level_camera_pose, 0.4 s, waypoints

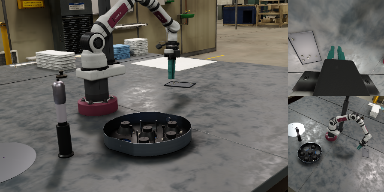R 122 362 1633, -6 99 -14, -66 -15 -74, 10. Camera 435, -1 27 96, 100 5 0
R530591658494599486434485426010

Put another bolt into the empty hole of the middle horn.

R531595680496599486468485407010
